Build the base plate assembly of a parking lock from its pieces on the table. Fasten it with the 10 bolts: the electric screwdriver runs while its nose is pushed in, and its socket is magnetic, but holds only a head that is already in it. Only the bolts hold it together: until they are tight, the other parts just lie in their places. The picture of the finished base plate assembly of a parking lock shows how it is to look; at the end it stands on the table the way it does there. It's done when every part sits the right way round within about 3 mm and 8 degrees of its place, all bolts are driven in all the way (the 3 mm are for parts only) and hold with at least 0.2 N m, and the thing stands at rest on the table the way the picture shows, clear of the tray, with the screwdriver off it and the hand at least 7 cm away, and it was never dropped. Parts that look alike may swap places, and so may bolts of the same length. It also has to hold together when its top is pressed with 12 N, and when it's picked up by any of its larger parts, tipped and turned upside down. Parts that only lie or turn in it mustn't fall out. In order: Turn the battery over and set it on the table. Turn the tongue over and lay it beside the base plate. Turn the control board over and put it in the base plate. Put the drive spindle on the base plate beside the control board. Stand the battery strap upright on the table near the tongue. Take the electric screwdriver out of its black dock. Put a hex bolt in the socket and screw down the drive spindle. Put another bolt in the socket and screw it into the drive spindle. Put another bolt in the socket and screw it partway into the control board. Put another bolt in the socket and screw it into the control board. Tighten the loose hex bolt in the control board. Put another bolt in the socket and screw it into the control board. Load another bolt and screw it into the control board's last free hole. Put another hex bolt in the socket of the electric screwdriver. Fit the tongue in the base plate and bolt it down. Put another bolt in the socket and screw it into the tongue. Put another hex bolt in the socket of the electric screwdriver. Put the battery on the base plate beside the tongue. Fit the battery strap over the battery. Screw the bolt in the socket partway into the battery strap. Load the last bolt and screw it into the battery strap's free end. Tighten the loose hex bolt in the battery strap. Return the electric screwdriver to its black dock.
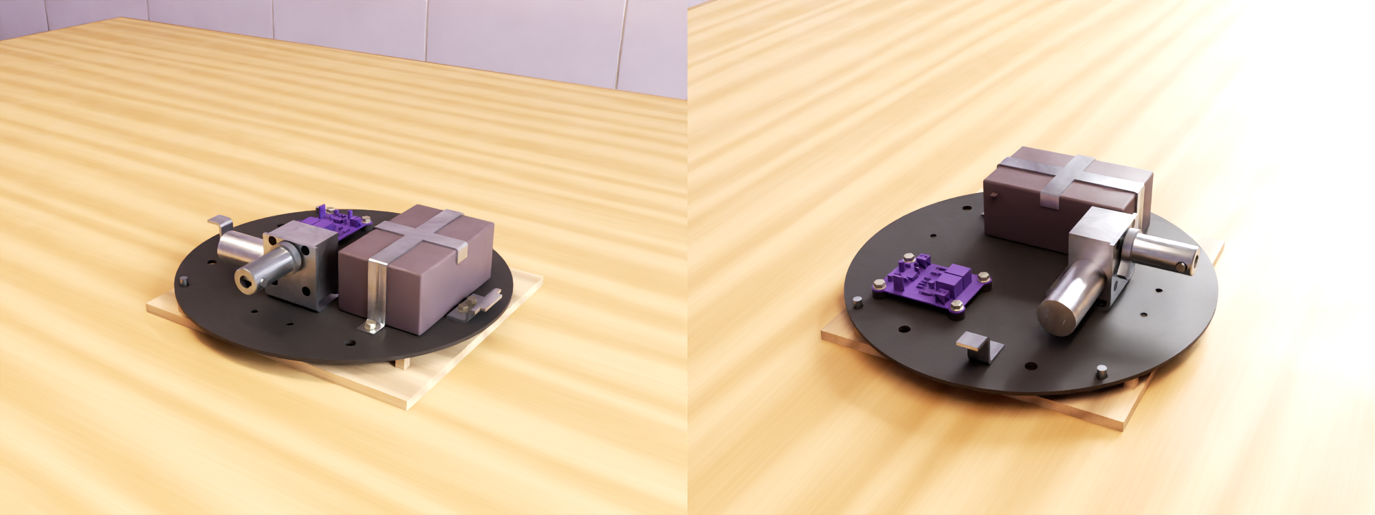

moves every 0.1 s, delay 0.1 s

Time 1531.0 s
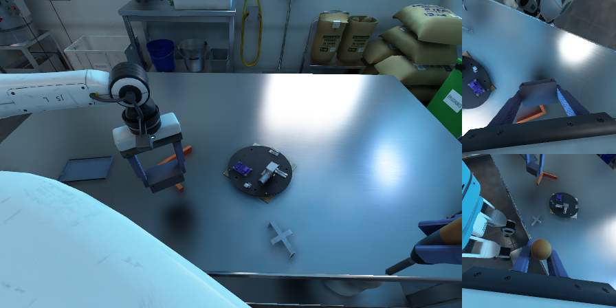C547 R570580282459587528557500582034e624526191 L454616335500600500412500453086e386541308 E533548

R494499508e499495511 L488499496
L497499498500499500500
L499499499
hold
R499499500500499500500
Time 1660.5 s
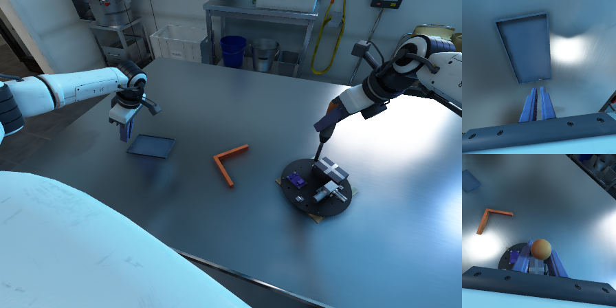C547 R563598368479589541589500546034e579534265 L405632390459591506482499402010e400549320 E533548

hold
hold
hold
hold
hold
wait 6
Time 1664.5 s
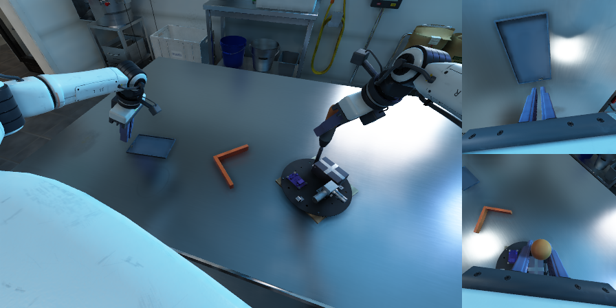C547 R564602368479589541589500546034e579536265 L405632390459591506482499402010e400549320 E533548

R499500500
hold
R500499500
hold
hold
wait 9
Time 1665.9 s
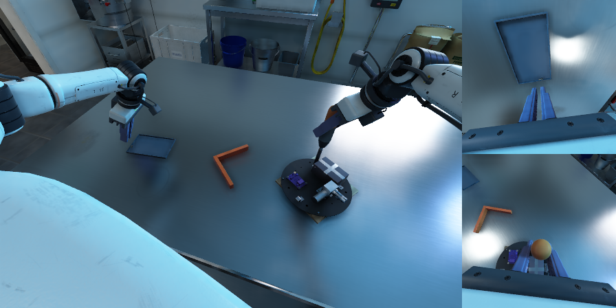C547 R564602368479589541589500546034e579536265 L405632390459591506482499402010e400549320 E533547

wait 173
L499501500
L499503500
L499507499
L500510498
L500511499
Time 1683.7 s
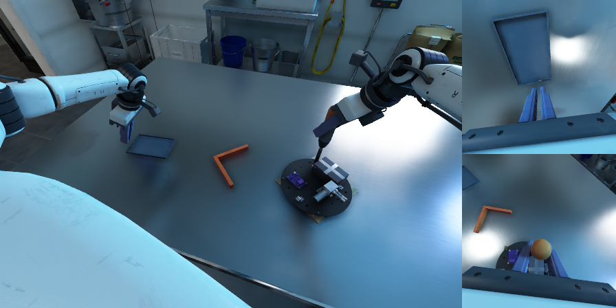C547 R564602368479589541589500546034e579536265 L405634390459591506482499402010e401550320 E533547

L501508500
L502504500
L504501499
L506500499
L508500499
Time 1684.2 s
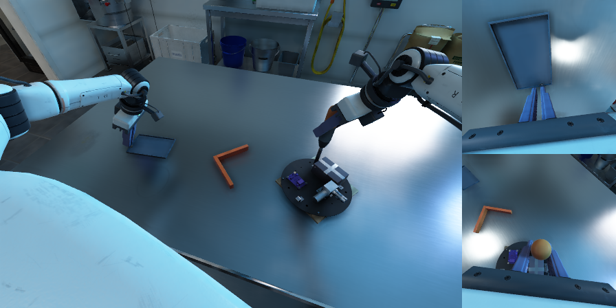C547 R564602368479589541589500546034e579536265 L406637389459591506482499402010e402551321 E533548

L509500499
L506500499
L505499499
L503498499
L501496500500501500500
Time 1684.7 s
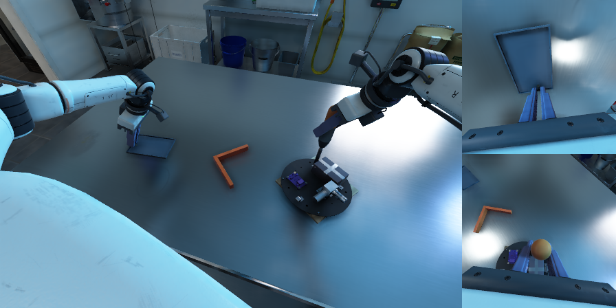C547 R564602368479589541589500546034e579536265 L410637389459591506482499402010e403552321 E533548

L500493500500504499500
L500492500500510498500
L500494500499519498500
L501497500498525497500
L502498500499527497500
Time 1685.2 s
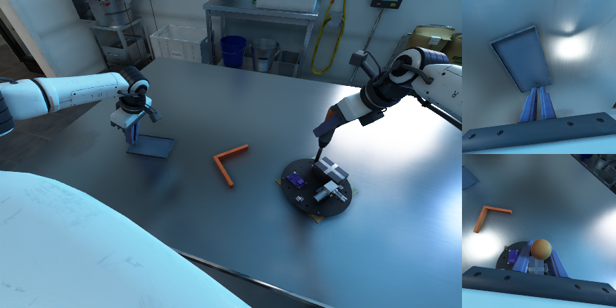C547 R564602368479589541589500546034e579536265 L410634389464592514461498408010e398549318 E533548

L502498500500528498500
L503498500500529499500
L503497500501528499500
L503496500502528500500
L503497499502525501500
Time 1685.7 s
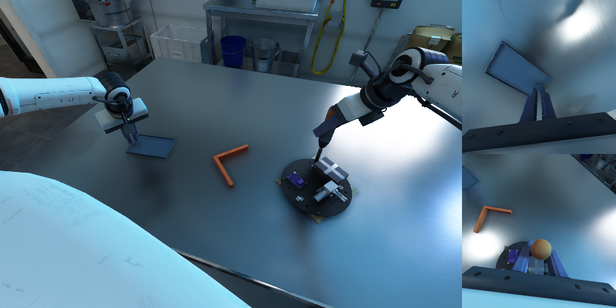C547 R564602368479589541589500546034e579536265 L411632389478593531418500442010e388542310 E533548

L502498500502519501500
L501499500501512501500
hold
L500500500500501500500
hold
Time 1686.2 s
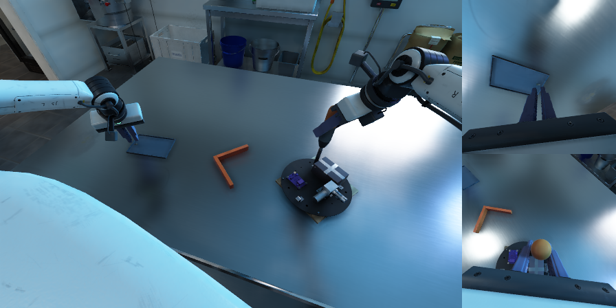C547 R564602368479589541589500546034e579536265 L412632389486592537406499465010e384538306 E533548

hold
hold
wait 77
L499500500500497499500
L499499500499494499500
L498499500498488498500
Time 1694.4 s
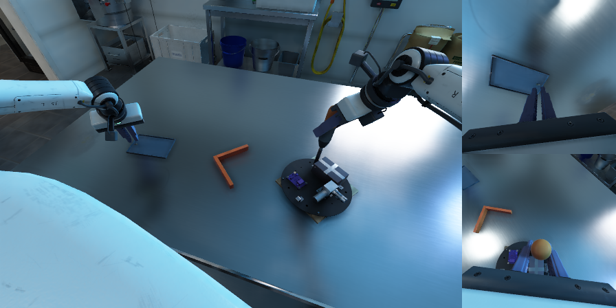C547 R564602368479589541589500546034e579536265 L412632389485592537407500463010e384538306 E533548

L498500500498481498500
L497500500497475498500
L497500500497471498500
L498500500498470498500
L498500501499470499500
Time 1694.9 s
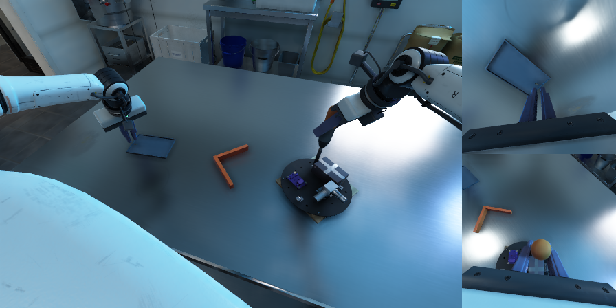C547 R564602368479589541589500546034e579536265 L411632389477594525428501430010e389543311 E533548

L497500501499470501500
L497501500499471502500
L498503500500475502500
L498505500500481502500
L499506500500488502500
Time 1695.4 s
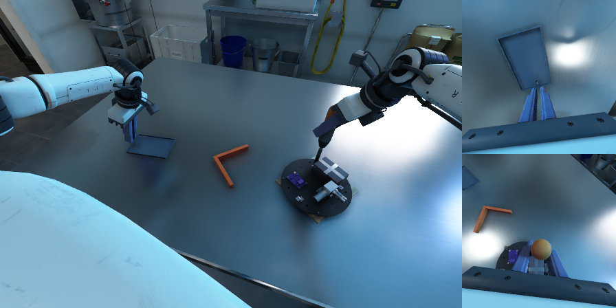C547 R564602368479589541589500546034e579536265 L410632389467594507476499403010e399549319 E533548

L500506501501495501500
L499504501
L499502500500500500500e501497501
hold
hold
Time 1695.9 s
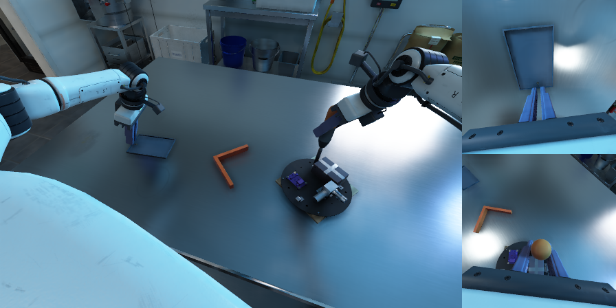C547 R564603368479589541589500546034e579536265 L409635390465594504488499401010e402551321 E533548

hold
hold
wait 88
R500500500 L500501500500499501500
R500502500 L500504499501499504500
R501504500 L501506499502499505500
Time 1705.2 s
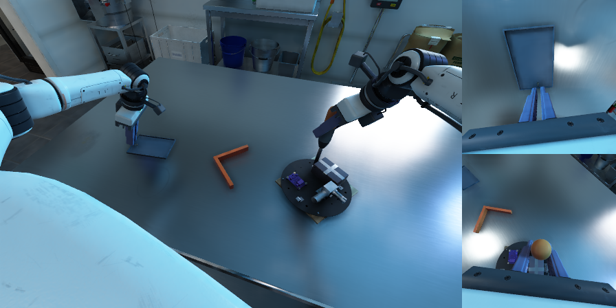C547 R564603368479589541589500546034e579536265 L409636390464593504488499401010e402551321 E533548

R501506499 L501507500
R501506499 L500507500500500501500
hold
hold
L500500501500500500497
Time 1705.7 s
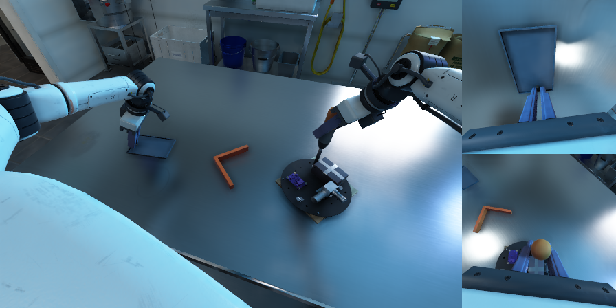C547 R564604368479589541589500546034e580537265 L409639389460592505489500401010e404553322 E533547

R500505500 L500500501500500500509
hold
L501500500500500500497
L500500500500500500497
hold
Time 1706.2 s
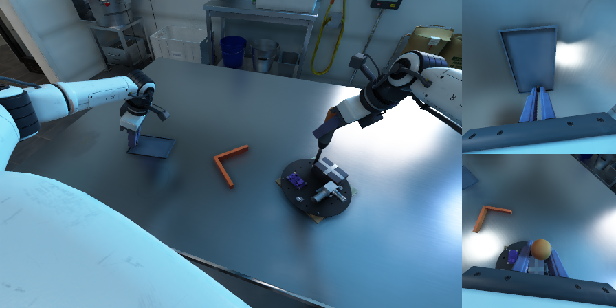C547 R564604368479589541589500546034e579537265 L410639389460592505489500401009e404553322 E533548

hold
hold
L501500501500500500497
hold
L500501500
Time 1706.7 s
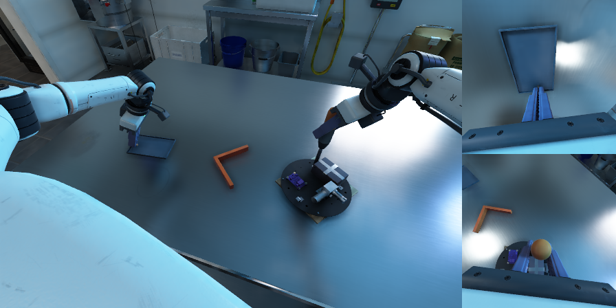C547 R564604368479589541589500546034e579537265 L410639390460592505489500401003e404553322 E533548

L500501500500500500509
L500500500500500500497
hold
hold
L500501500500500500509
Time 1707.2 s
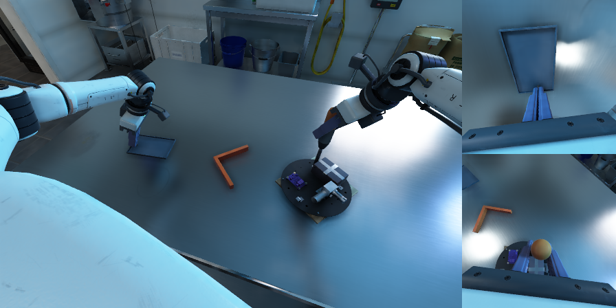C547 R564604368479589541589500546034e579537265 L410639389460592505489500401002e404553322 E533548

hold
R500502500
R500499500 L500500500
R500495500 L500496500500500500509
R500490501 L499490500500500500509
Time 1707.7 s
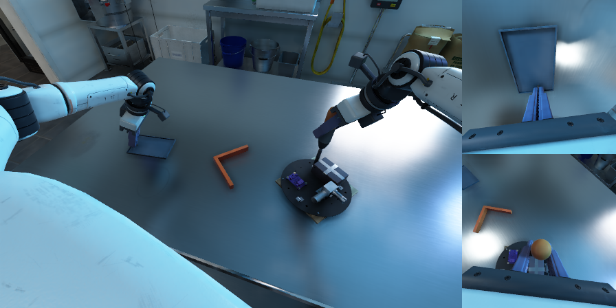C547 R564603367479589541589500546034e580536265 L409638389460592505489500401002e404552321 E533547

R500486501 L499486500500500500509
R500488500 L500487499500500500509
R500494500 L500492499500500500509
L500497500
L500499500499500500509
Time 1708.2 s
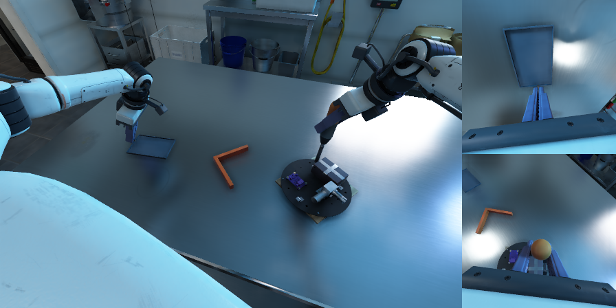C547 R564599368479589541589500546034e579534265 L409633389460592505489500401003e402550321 E533548

hold
hold
hold
hold
hold
hold
hold
hold
hold
hold
L500500500
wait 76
R500497500 L501500499
R500495500 L505499498500500499500
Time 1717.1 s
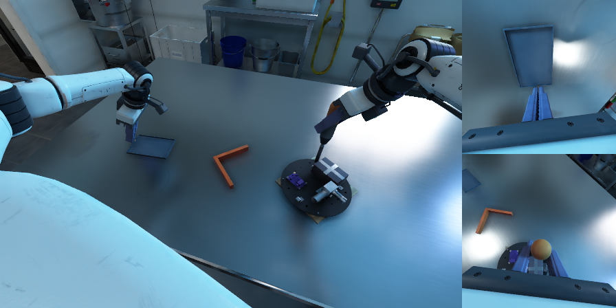C547 R564599368479589541589500546034e579534265 L409633389460592504489500401003e402551321 E533547

R500492500 L512498495499500496500
R500488500 L522498490497501492500
R500483499 L533498484495502489500
R500481499 L542499478494503486500
R499482498500499501500 L547499475493503484500
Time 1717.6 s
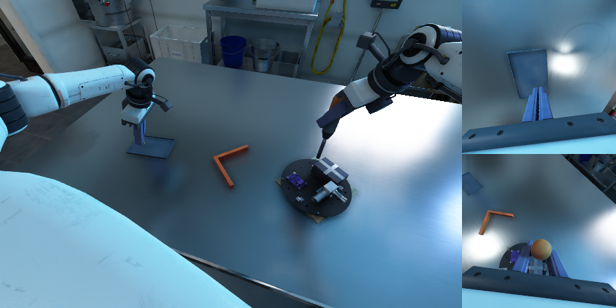C547 R564593368479589541589500546034e579532265 L422632383473596500486496401003e401550321 E533548

R497484494502497503500 L549497474493502483500
R495489487504494506500 L550497475493502483500
R494494478506491509500 L550497476494503483500
R491499471507489512500 L550497475494503483500
R487502468508488514500 L549498474495503482500
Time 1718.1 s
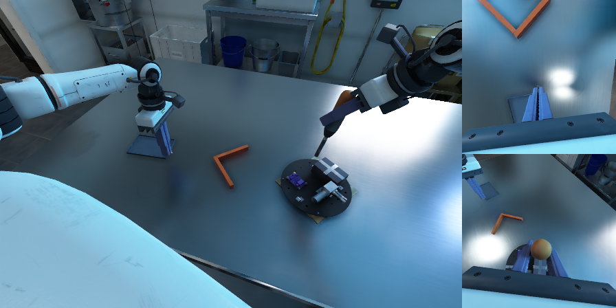C547 R562587361466583544583505555034e592530258 L450630369504599489478490403003e399550319 E533548

R486503467509487514500 L550498474495503482500
R485504466510487514500 L550498474495503482500
R486504466511487514500 L551498475495503482500
R488504466511488514500 L551497474496502482500e502505500
R489503466512488514500 L550497473496502483500
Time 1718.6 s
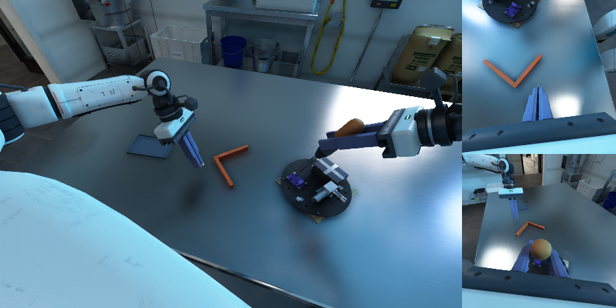C547 R554590342435561546565512575034e610545239 L478629355535591479470490405003e399553318 E533547

R489503465512489515500 L547496473496502482500
R490504467511490514500 L547496474497502482500
R489504471511491512500 L548495475497502482500
R489505478509493509500 L548495475497502483500
R490507487506496506500 L544498477498501485500
